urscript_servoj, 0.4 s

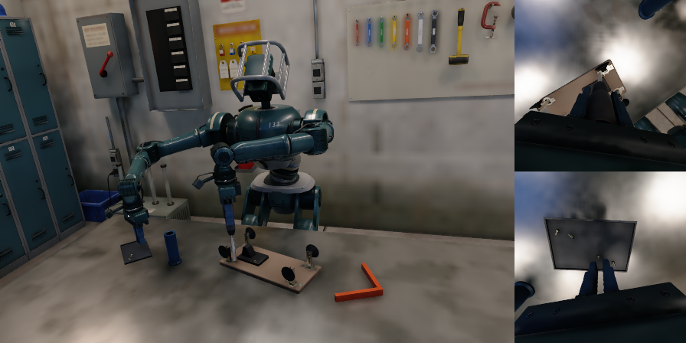R joints 77 56 -86 81 -96 82 54, 515 -363 32, 0 0 -100, -48 -88 0, 11. L joints 99 11 -95 66 -81 90 -6, 549 36 171, 1 -2 -100, -86 -51 0, 35. Torso joints 308. Base. Camera 1493 541 677, -87 -36 -32, -35 93 -10
servoj([1.3461, 0.9700, -1.4989, 1.4132, -1.6789, 1.4365, 0.9436]) # right
rq_move(230) # right
servoj([1.7295, 0.1989, -1.6512, 1.1452, -1.4066, 1.5705, -0.0966]) # left
rq_move(173) # left
set_torso([0.308])
set_base([0.000, 0.000, 0.0000])

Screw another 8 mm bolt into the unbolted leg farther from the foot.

servoj([1.3455, 0.9744, -1.4982, 1.4217, -1.6792, 1.4376, 0.9487]) # right
rq_move(223) # right
servoj([1.7311, 0.1990, -1.6503, 1.1456, -1.4056, 1.5723, -0.0960]) # left
rq_move(255) # left
